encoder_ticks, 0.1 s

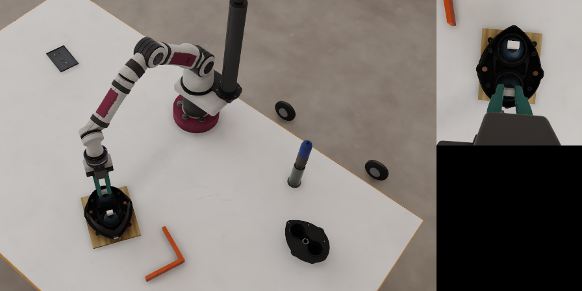R joints 2 41 87 -1 55 -83, 481 27 109, 10 17 -98, 85 -53 0, 17. Camera 989 764 1655, -47 -31 -83, -63 78 6
2068,2513,3043,2039,2672,1106,17

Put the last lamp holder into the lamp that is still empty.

2068,2513,3043,2039,2672,1105,32
